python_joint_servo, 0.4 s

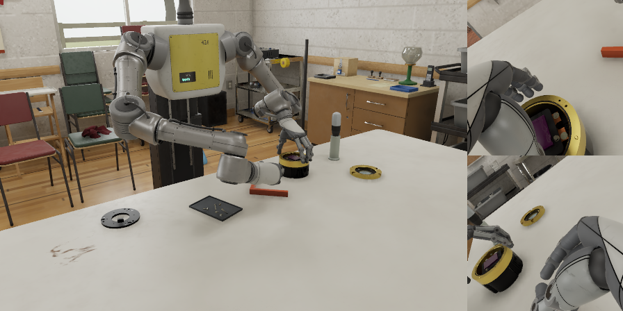R joints 55 36 -63 73 134 -57 -7, 581 -1 99, -73 54 -43, 63 77 -10, 0, tips 18 39 122, 19 62 124, 7 47 81, -11 44 72. L joints 7 42 -44 136 2 -83 66, 470 201 70, 5 -10 -99, -100 -7 -5, 104, tips 8 20 128, 25 -122 129, 7 -122 129, -11 -123 125. Torso joints 735. Base. Camera 1480 -739 583, -78 52 -35, 56 83 -2
right.servo_j([0.964, 0.620, -1.091, 1.278, 2.338, -0.987, -0.117])
right.gripper.move(0.000)
right.move_thumb(0.018, 0.039, 0.122)
right.move_index(0.019, 0.062, 0.124)
right.move_middle(0.007, 0.047, 0.081)
right.move_ring(-0.011, 0.044, 0.072)
left.servo_j([0.122, 0.739, -0.768, 2.375, 0.032, -1.450, 1.155])
left.gripper.move(0.104)
left.move_thumb(0.008, 0.020, 0.128)
left.move_index(0.025, -0.122, 0.129)
left.move_middle(0.007, -0.122, 0.129)
left.move_ring(-0.011, -0.123, 0.125)
torso.move(0.735)
base.move(0.000, 0.000, 0.000)

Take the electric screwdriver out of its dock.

right.servo_j([0.964, 0.619, -1.091, 1.276, 2.337, -0.988, -0.119])
right.move_thumb(0.018, 0.039, 0.123)
right.move_ring(-0.011, 0.043, 0.072)
left.servo_j([0.161, 0.757, -0.755, 2.434, 0.078, -1.520, 1.167])
left.move_thumb(0.008, 0.020, 0.127)
left.move_middle(0.007, -0.122, 0.130)
torso.move(0.736)
